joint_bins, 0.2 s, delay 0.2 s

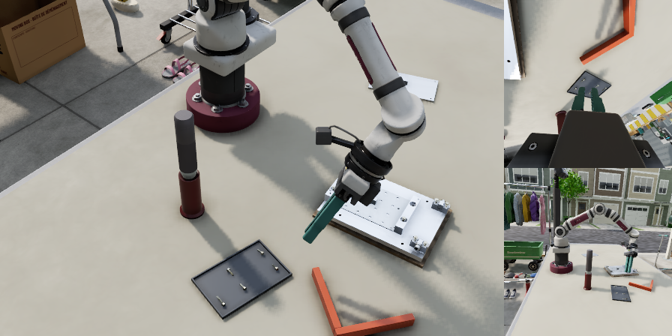R joints 15 52 76 -57 77 -36, 412 -245 96, -26 -47 -84, 37 -85 36, 12. Camera 716 -785 821, -45 57 -69, 77 63 1

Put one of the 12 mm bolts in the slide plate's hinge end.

156 143 99 153 144 111 38
